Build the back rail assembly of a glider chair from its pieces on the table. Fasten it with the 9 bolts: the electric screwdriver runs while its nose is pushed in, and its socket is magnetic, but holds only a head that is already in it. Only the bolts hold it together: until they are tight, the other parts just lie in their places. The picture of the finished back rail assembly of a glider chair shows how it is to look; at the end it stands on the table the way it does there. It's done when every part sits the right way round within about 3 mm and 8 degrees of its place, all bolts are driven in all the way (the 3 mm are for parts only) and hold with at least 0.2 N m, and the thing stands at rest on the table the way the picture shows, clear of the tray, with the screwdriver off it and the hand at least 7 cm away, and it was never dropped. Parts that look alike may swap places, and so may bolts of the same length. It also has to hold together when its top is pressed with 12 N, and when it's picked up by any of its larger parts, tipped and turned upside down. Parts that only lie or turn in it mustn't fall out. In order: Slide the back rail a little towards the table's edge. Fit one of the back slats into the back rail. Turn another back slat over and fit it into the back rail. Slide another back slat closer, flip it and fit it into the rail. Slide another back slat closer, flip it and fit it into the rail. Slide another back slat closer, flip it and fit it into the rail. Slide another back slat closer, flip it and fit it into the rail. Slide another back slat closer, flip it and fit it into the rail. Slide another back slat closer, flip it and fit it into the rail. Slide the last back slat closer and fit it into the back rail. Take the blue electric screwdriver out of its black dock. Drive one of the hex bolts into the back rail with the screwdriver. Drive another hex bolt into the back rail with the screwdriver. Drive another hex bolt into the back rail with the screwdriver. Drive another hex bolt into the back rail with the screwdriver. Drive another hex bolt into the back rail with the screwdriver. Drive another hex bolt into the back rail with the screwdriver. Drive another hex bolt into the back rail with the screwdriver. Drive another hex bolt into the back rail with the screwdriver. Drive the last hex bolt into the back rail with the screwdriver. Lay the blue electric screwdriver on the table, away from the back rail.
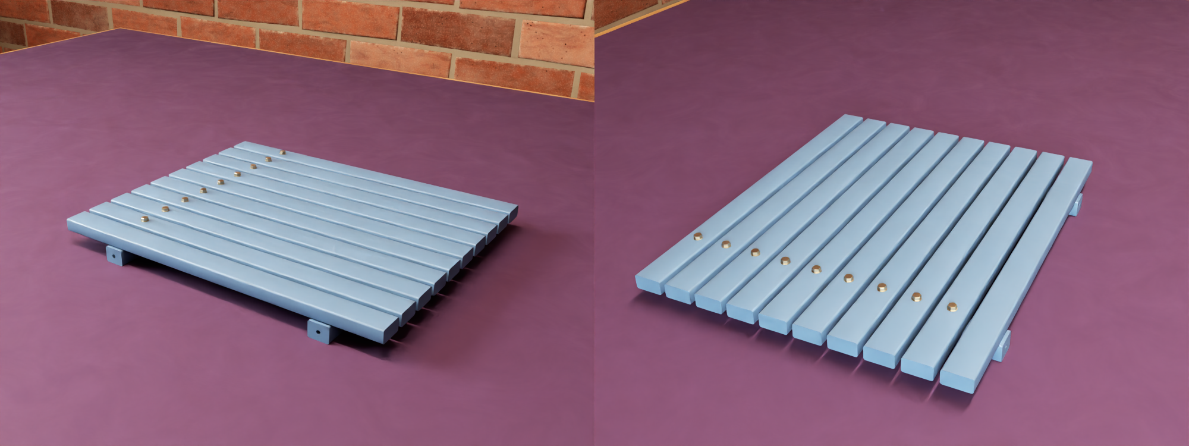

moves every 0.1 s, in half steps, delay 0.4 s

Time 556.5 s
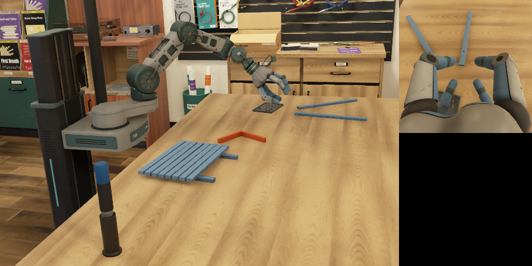C519 R585632770571566473432552448063t500459658i541500657m500541657r459500658e479557766

R546514479498498492500
R536510482498498492500
R529508487
R520506492499500496500
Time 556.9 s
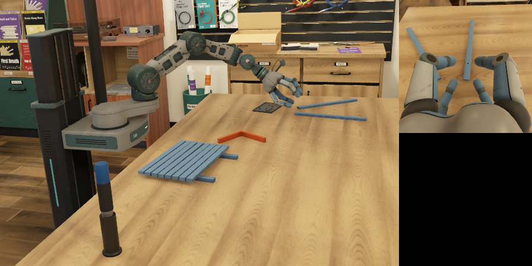C519 R598636768575559472436557449063t500459658i541500657m500541657r459500658e487569767

R514504491
R511502495
R508502498499500498500
R504502499
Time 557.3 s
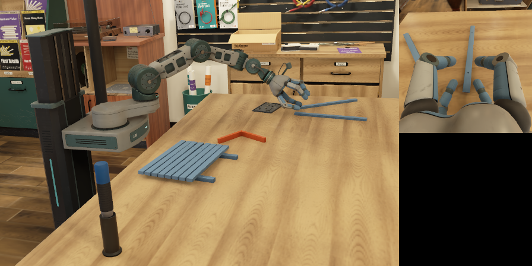C519 R605638765578556471438559448063t500459658i541500657m500541657r459500658e492577766

hold
hold
hold
hold
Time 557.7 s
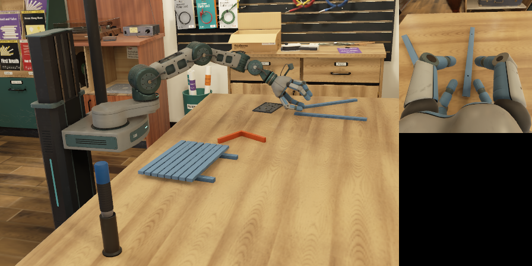C519 R607639764578555471439559447063t500459658i541500657m500541657r459500658e493580765

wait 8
R497506497
R494516495
R494522494
R496522495
R499520498
R499518498t500503500i498500500m500498500r503500500
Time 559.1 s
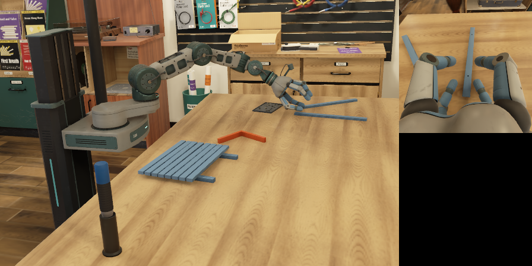C519 R607639764578555471439559447063t500459658i541500657m500541657r459500658e493580765

R498514501t500505500i495500500m500495500r505500500
R496512501t500507500i493500500m500493500r507500500
R495512504t500502500i498500500m500498500r503500500
R495512504t500505498i493500498m500493498r508500498
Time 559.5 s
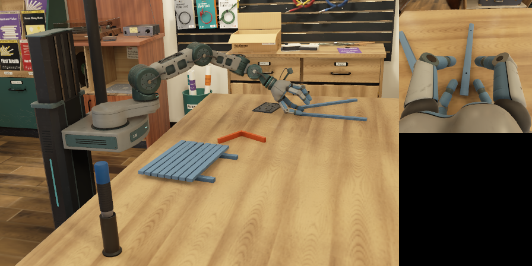C519 R607644763578555471439559447063t500459658i541500657m500541657r459500658e494581765

R494512502t500508497i489500496m500489496r512500496
R494514502t500509497i488500496m500489496r512500496
Rm500492498
R498504501t500504500i494500499m500495499r505500499
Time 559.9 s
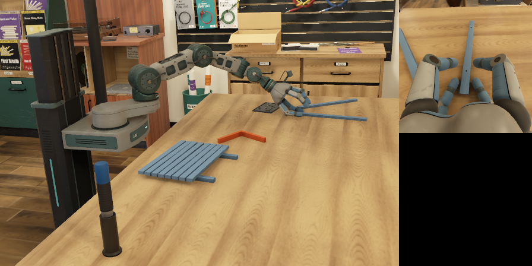C519 R606646763579555471439559447051t500465658i535500657m500535657r465500657e494582765

Rt500502500
Ri498500500
hold
hold
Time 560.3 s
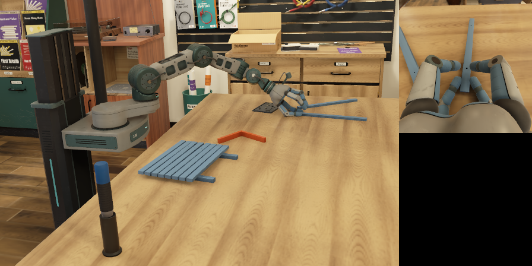C519 R605648763579555471439559447034t500473655i525500654m500526654r474500654e494583766

hold
R497502499t500505498i493500497m500489496r511500495
R490502495501500502500t500513494i482500490m500477489r523500488
R482502491t500516492i476500486m500471484r529500483
R477502486501502504500i482500489
R474500485t500505497i492500495m500473484
R471500482502502506500t500503498i495500497
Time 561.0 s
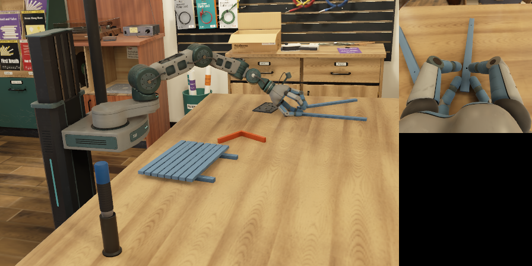C519 R605648763579555471439559447030t500476654i521500653m500525654r475500655e493582766

R468500479502502506500
R464500473500502506500
R458500471500502508500
R448500468503504510500
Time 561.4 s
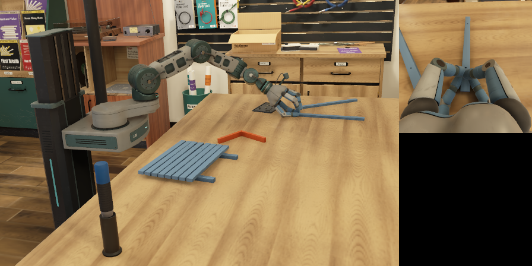C519 R601648761578556471438559448017t500487649i505500645m500523654r476500654e492577765

R440500462503504510500
R434500458503504510500
R433500454504504511500
R431500453504504511500
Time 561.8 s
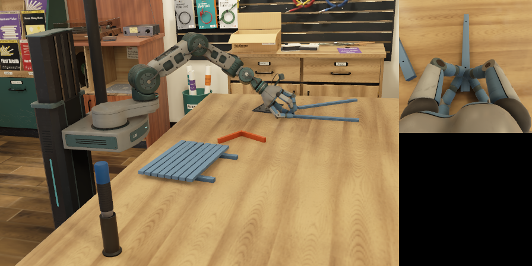C519 R593648756575559471435557449017t500487649i505500645m500523654r476500654e489569762

R430502451504506513500t500508497i491500495m500473484r531500482
R431504454506504513500m500473484r530500483
R434504458505504511500
R437504461503504510500m500472483
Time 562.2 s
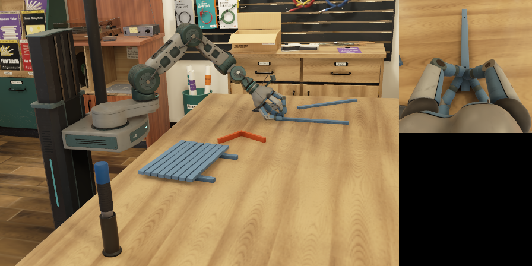C519 R580648748570565471431554452014t500487649i505500645m500520653r477500654e483558758

R441508464504504511500
R449508466503504510500
R460508473502502508500r530500482
R468508479500502508500r531500481
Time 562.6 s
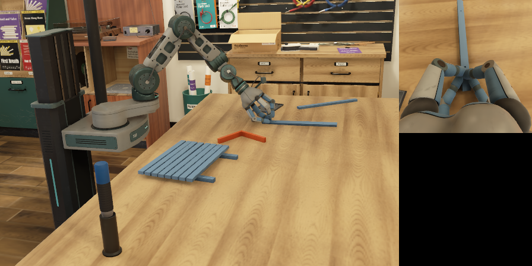C519 R565648738565571472426551456013t500488650i505500646m500520654r478500654e477549751

R473508479
R478508484500502506500
R484508488
R489508491
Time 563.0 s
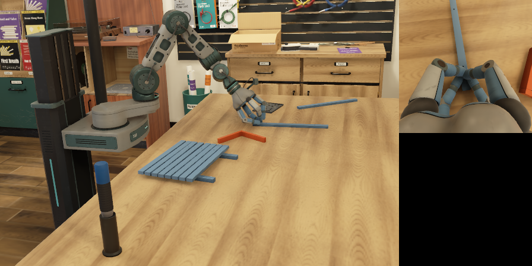C519 R555648732561574472423548458011t500488650i505500646m500518653r477500655e471544747

R493506492t500506497i493500496m500477485r529500483
R498502492t500499501i503500503m500487493r519500491
R500498492t500485506i520500510m500506502r499500500
R505494494t500479507i528500511m500515504r490500503
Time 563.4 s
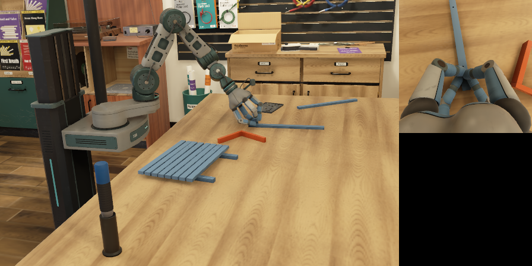C519 R551648730559576473421546459011t500488650i505500646m500518653r477500655e469542745

R507492496t500480506i527500509m500519504r486500503
R508488498500500500500t500487502i519500504m500522503r482500503
R508482500t500493500i511500501m500512501
R506474500t500496500m500504500r495500500
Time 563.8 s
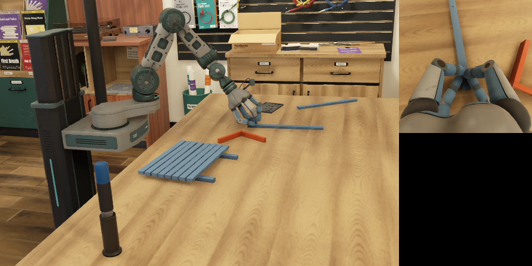C519 R550648729558577472421545459015t500484652i508500649m500518654r477500655e468542744

R504472499
R499472498
R501472497497494503500r501500500
R504472499490484509500
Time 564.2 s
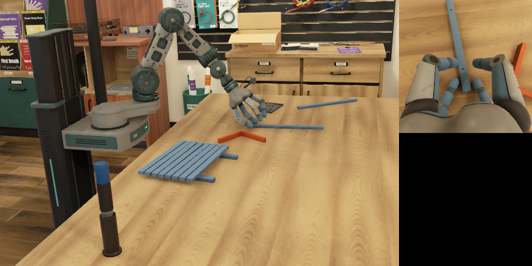C519 R551645728558577472420545459057t500464657i536500657m500539658r462500658e467541744

R508478498485474517500
R509488495477464522500
R510498493474454525500
R511500495475448529500
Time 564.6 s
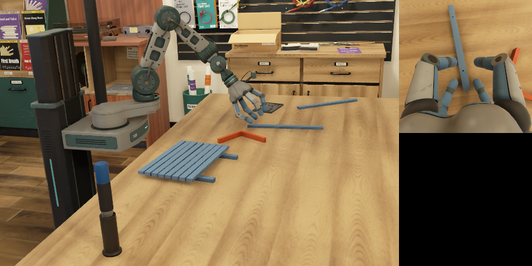C519 R551639728558577472421544458058t500462658i538500657m500539658r461500658e463539742

R513500494475446529500
R512500492475444529500
R512502492475444527500
R513502494477442526500
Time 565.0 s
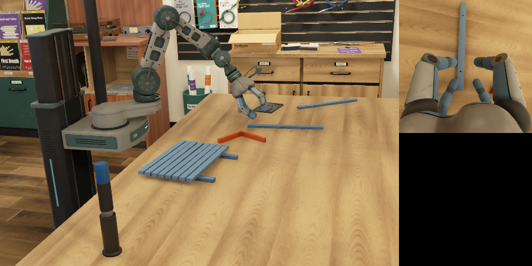C519 R553637727552581474430524433058t500462658i538500657m500539658r461500658e464538739

R513500494479442526500
R512500492481442527500
R512500492483440526500
R513502494484438524500
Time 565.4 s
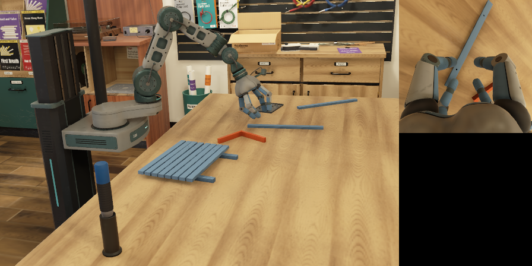C519 R555637726544587478460498408058t500462658i538500657m500539658r461500658e468540735

R513502494486438523500
R512500492486438523500
R512500492488438523500
R513500494490438520500
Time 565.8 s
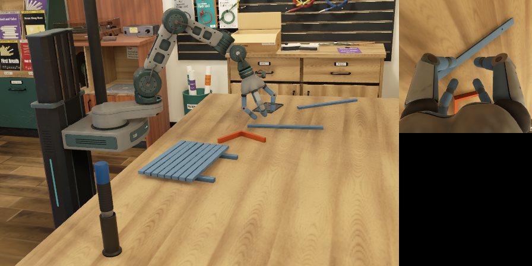C519 R557637725535592482504480402058t500462658i538500657m500539658r461500658e472542731

R512502492491438519500
R512502492494436521500
R512502492496436520500
R512502492497436518500
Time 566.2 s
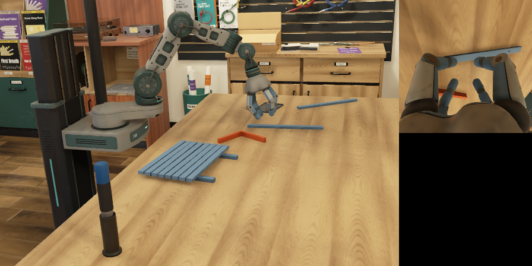C519 R560637724526596487550475417058t500462658i538500657m500539658r461500658e478545727

R513500494497436516500
R513500494498436515500
R511502495500440515500
R509502495502448514500
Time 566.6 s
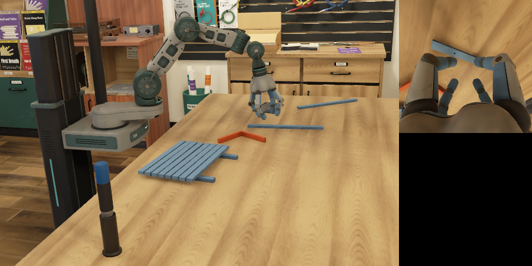C519 R562638722516598492585482450058t500462658i538500657m500539658r461500658e484549723

R509502495503456510500
R507502496502464508500
R505502496502472506500
R504506499501480504500
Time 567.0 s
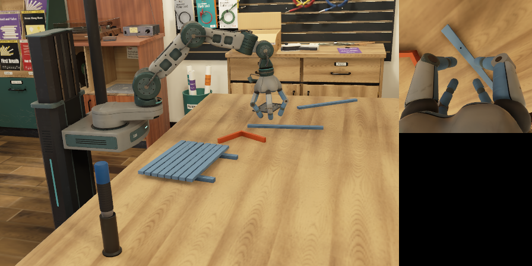C519 R564638721507600496600493494058t500462658i538500657m500539658r461500658e490555720

R503510497501486502500
R501512497501492502500
R500512500
R500508500
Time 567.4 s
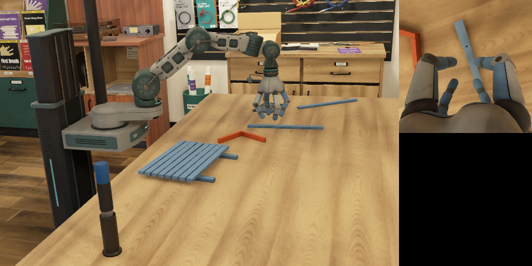C519 R565638720501600499598499522058t500462658i538500657m500539658r461500658e494560718

R500504500
R500502500
hold
hold
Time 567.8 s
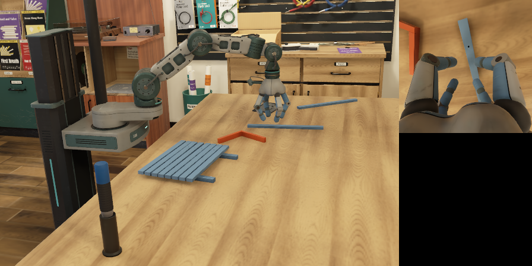C519 R566641720500600500596500529058t500462658i538500657m500539658r461500658e495562717

hold
hold
hold
hold
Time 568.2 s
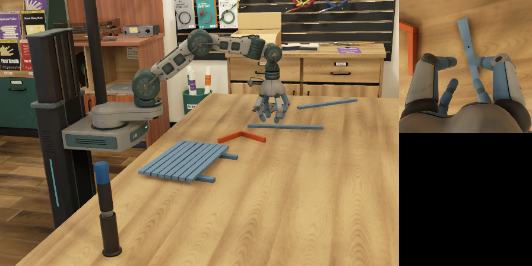C519 R566641720500600500596500528058t500462658i538500657m500539658r461500658e495562717

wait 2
R501498502500496500500
R504496505500492500500
R505494509500486500500
R505494511500482500500
R506492513500480500500
R508492512500482500500
R505494511500484500500
R505496509500486500500
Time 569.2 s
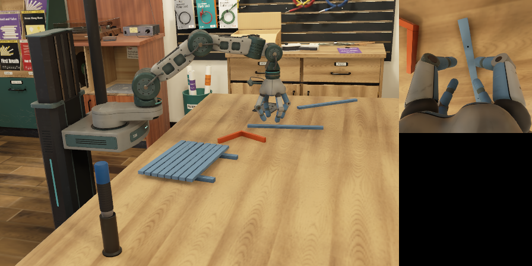C519 R566641721500600500594500534058t500462658i538500657m500539658r461500658e496562718

R504500505500490500500
R501506504500492500500
R501510502
R501510502
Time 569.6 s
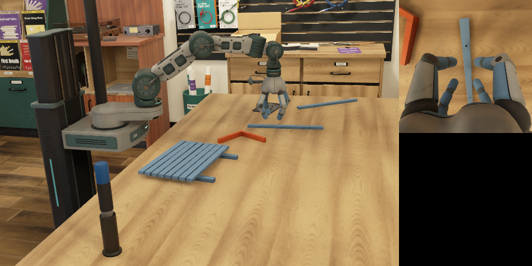C519 R568639724500600500589500546058t500462658i538500657m500539658r461500658e497564719

R500508500
hold
R500502500
hold
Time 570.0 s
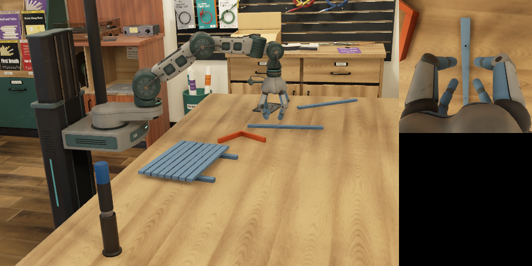C519 R568640725500600500586500551058t500462658i538500657m500539658r461500658e497565720

hold
hold
hold
hold
